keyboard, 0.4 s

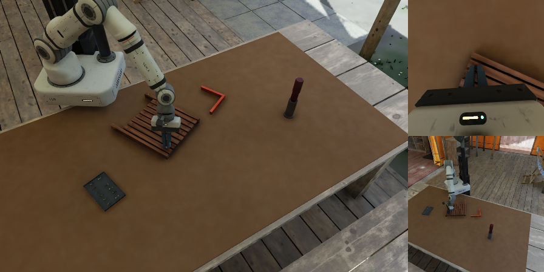R -148 1040 782, -3 94 -35, -100 0 8, 6. Base. Camera 1849, 0 78 62, 100 -1 0

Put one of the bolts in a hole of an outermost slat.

> d1 f7 x6
